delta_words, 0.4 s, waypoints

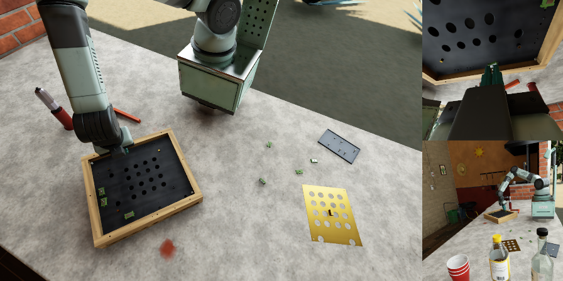R -257 561 315, -13 96 26, -89 0 -45, 6. Camera 644, 5 84 54, 100 -6 0

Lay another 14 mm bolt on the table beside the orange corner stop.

R left 1 down 8 close 6
